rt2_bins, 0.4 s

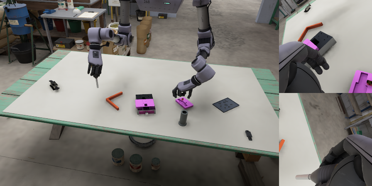R 420 -269 231, 5 -29 -95, 77 62 -15, 23, tips 15 27 124, 22 66 126, 5 64 125, -12 57 122, -31 59 109. L 286 240 96, -9 -1 -100, -11 99 0, 62, tips 15 -8 125, 24 -85 125, 5 -86 126, -11 -40 66, -27 -38 59. Base. Camera 1330 290 827, -78 -24 -58, -31 95 1

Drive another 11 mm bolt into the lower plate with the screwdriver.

0 128 128 128 128 128 128 233 128 128 128 128 128 128 128 128 128 128 128 128 128 128 128 128 128 128 128 128 128 88 128 128 128 128 128 128 128 128 128 128 128 128 128 128 128 125 121 149
